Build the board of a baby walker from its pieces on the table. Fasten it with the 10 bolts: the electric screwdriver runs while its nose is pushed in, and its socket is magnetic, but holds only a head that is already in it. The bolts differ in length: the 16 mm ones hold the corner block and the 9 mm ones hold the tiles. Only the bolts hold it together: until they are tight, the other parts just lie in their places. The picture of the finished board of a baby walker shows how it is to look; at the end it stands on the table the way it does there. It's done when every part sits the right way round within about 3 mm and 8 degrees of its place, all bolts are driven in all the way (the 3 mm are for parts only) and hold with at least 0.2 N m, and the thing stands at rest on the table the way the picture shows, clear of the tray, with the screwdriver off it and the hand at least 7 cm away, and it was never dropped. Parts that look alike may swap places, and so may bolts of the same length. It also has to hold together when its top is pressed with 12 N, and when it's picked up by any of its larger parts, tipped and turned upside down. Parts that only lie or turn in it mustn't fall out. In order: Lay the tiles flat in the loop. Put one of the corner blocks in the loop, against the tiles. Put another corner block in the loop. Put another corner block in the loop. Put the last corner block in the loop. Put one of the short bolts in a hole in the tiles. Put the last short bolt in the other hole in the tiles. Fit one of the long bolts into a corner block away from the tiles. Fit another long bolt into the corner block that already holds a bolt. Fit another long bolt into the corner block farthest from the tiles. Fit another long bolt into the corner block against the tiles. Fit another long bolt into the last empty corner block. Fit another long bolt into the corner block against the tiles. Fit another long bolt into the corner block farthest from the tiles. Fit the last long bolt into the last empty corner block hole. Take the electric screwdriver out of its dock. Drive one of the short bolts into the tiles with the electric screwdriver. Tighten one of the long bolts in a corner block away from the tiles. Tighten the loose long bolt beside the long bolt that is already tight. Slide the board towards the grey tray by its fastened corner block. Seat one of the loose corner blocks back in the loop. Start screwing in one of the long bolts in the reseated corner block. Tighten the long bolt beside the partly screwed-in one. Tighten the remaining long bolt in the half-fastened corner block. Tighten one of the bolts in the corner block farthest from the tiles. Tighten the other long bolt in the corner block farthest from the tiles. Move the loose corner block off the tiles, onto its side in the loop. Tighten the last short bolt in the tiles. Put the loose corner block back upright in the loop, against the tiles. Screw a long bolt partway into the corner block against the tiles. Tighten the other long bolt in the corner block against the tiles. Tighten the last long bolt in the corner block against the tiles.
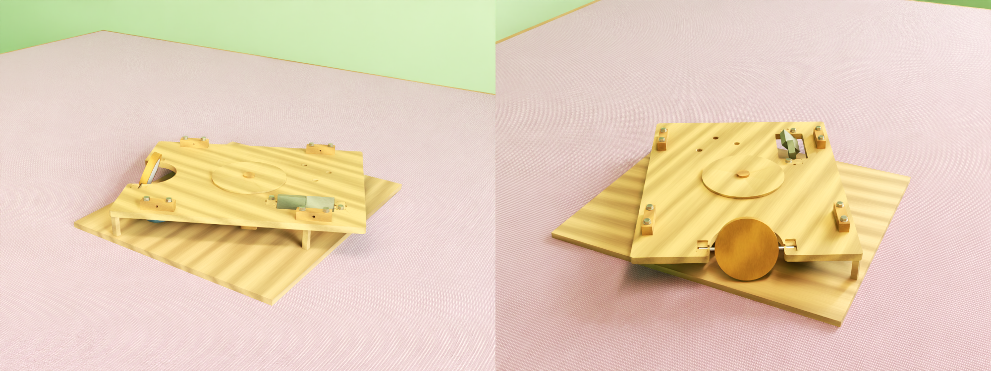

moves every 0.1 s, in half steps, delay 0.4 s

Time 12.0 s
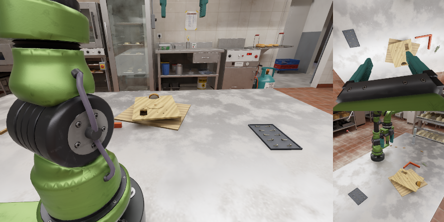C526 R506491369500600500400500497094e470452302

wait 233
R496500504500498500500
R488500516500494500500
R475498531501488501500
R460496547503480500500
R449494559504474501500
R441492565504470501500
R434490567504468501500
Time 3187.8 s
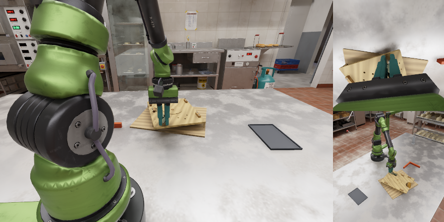C526 R492573367500600495400500492008e477458320

hold
R501500499500500500508
R501502499500504500500
R500502497500512500500
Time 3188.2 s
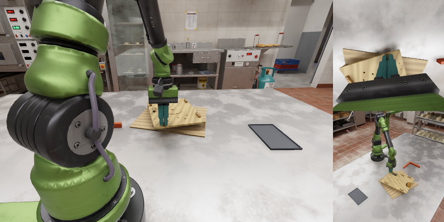C526 R492573367500600495400500492005e477458320

R500502497500522500500
R497502497499532499500
R497500497499538499500
R497500500499538499500
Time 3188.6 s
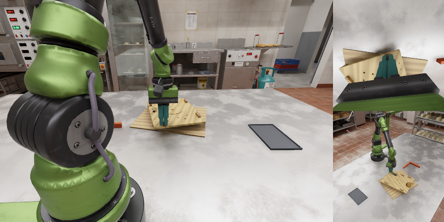C526 R491573367500600495400499493005e477458320

R497500500500538500500
R499500501500538500500e503500500
R499500501500538500500
R499500501500538500500
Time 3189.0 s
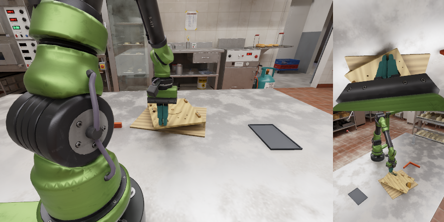C526 R491573367499600495401500514005e476458320

R499500501500538500500
R499500501500536500500
R499500501500538500500
R499500501500538500500
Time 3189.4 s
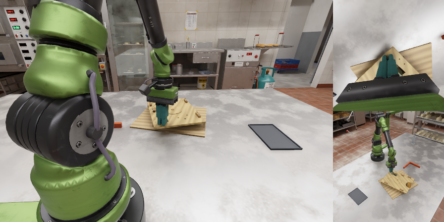C526 R490573367497600495409500541005e476458320

R499500501499538499500
R500500500499538499500
R499500501500538500500
R500500503501538499500
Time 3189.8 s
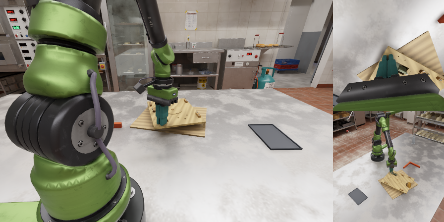C526 R490573367496600496424499565005e475458320

R499500504500536500500
R499502504500536500500
R500502503500532500500
R500502503501524499514
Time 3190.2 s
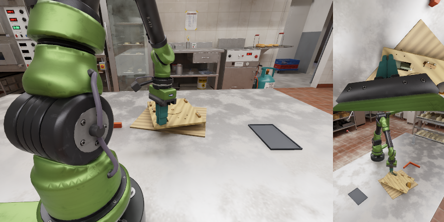C526 R489573368495600497445500583005e474458321

R500502500500516500507
R500502500
hold
hold
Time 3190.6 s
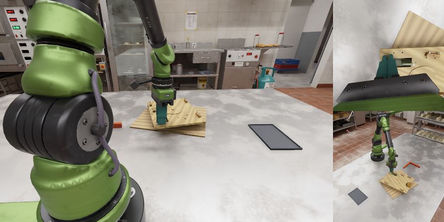C526 R489573368495600498468500595005e473458321

R500500500500494500500
R500498500500486500500
R501498499500478500500
R500500497501470499500
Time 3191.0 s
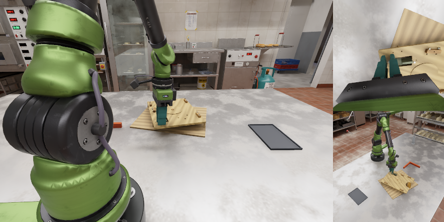C526 R489573368494600499475500597012e472458321

R500502497501464499500
R501500496500462500500
R500498497500462500500
R501498499500462500500
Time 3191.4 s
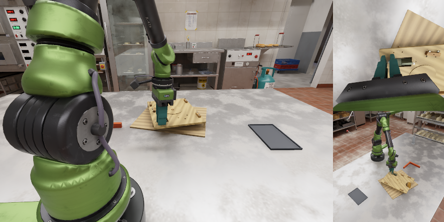C526 R489573368495600498467500594012e473458321

R501500499500462500500
R501500499500462500500
R501500499500462500500
R503502500500464500500
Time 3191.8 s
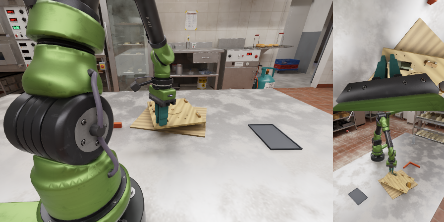C526 R489573367496600497443500582012e473458320

R504500498500464500500
R504500498500462500500
R504500498500462500500
R504500498500464500500
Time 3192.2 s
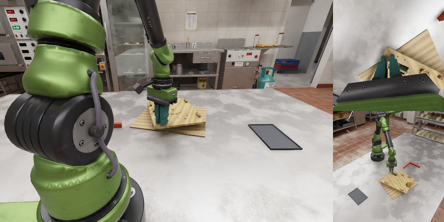C526 R490573367497600496422500562012e474458320

R501500499500464500500
R501500499500462500500
R503500500500462500500
R503498500500462500500
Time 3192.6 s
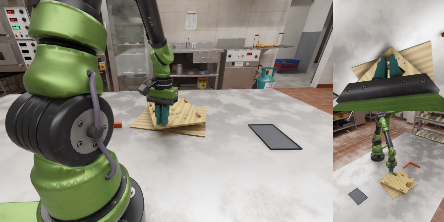C526 R491573367498600496408500538012e476458320

R503498500500468500500
R503500500500476500500
R501502501500486500500
R501500501500494500500
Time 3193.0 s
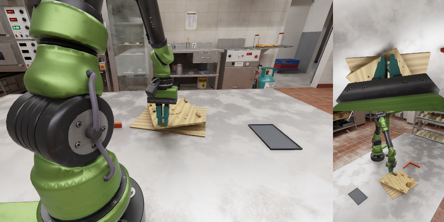C526 R491573367499600495401500512012e476458320

R500500500
hold
hold
hold
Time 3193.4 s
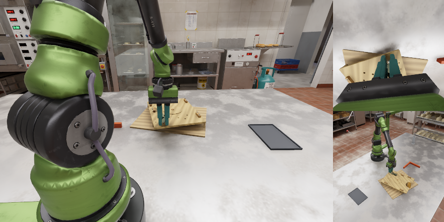C526 R492573367500600495400500493012e477458319

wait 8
R500500500500500500497
hold
hold
R500500500500500500508
hold
hold
hold
hold
R500500500500500500497
hold
hold
R500500500500500500508
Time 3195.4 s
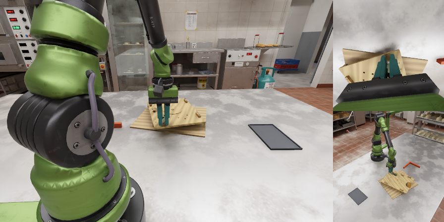C526 R492573367500600495400500492010e477458319

R500500500500500500497
hold
hold
R501500499500500500508
R501500499500504500508
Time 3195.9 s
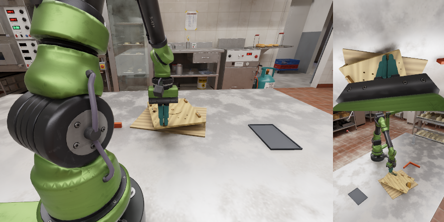C526 R492573367500600495400500492005e477458319

R501500499500512500500
R500500500499522499500
R499500499499530499500
R499500499500536500500
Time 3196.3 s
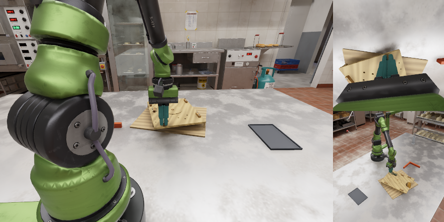C526 R492573367500600495400500492005e477458319

R499500499500538500500
R497500497499538499500
R496500499499538499500
R496500499499538501500
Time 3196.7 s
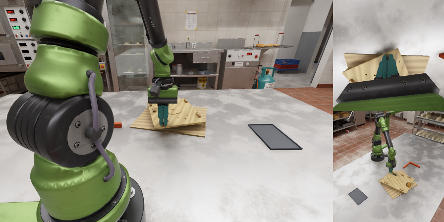C526 R491573367499600495400500507005e477458320

R497500500499538501500
R497500500500538500500
R497500500500538500500
R497500500500536500500
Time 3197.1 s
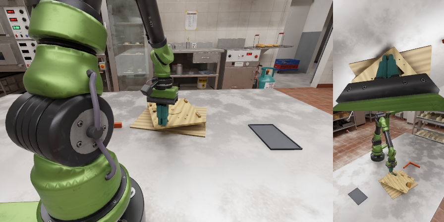C526 R491573367499600495406500534005e475458320

R499500501499536501500
R499500501500538500500
R499500501500538500500
R499500501500538500500
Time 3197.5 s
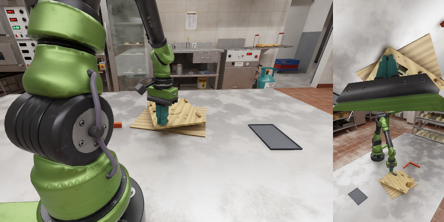C526 R490573367497600496419500559005e474458320

R499500501500538500500
R499500501500538500500
R499500501500536500500
R499500501499532499500
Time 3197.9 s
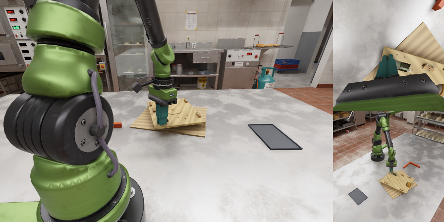C526 R490573367496600497438500579005e473458321

R500500500499526499500
R500500500499516501514
R501500499499508501507
R501500499500502500500
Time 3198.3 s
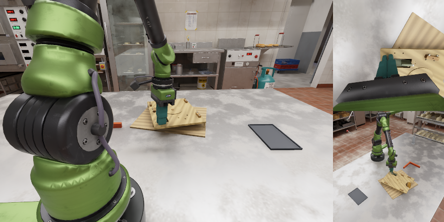C526 R489573368495600499462499593005e472458321

hold
hold
hold
hold
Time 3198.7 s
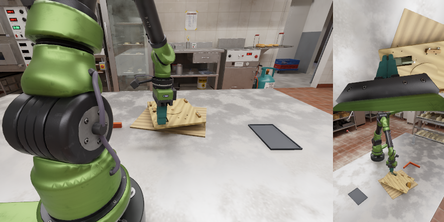C526 R489573368495600499475500597005e472458321

hold
hold
hold
R500500500500494500500
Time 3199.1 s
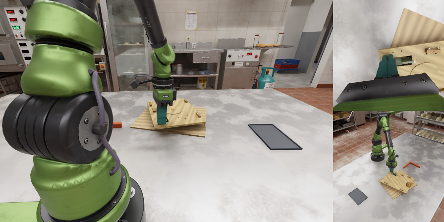C526 R489573368495600499475500597005e472458321

R500500500500488500500
R500500500500478500500
R500500500500470500500
R500498497500464500500
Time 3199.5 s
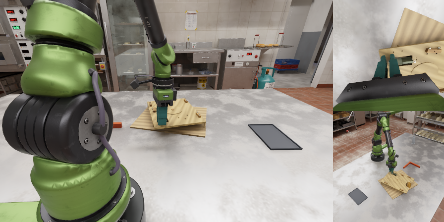C526 R490573368495600499475500597012e472458321

R503498497500462500500
R501500499500462500500e513500495
R501502499500462500500
R501502499500462500500
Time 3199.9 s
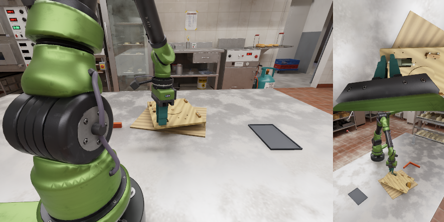C526 R490573368495600498461500592012e472458321

R501500499500464500500
R503500497500464500500
R503500497500462500500
R503500497500462500500
